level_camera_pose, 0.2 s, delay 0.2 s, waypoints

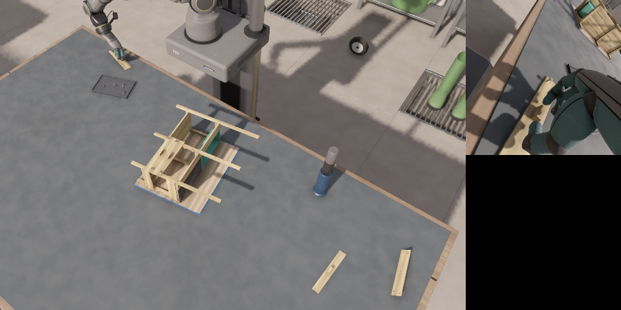R -461 1129 1328, 0 100 -1, 61 -1 -79, 16, tips 14 19 91, 14 59 92, 5 37 62. Base. Camera 1138, 1 81 59, 100 -1 0
R385782582500600499561499421016t500500500i500500500m500500500 B500500500

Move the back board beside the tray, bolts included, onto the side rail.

R384784582500600499562499421016m501500499
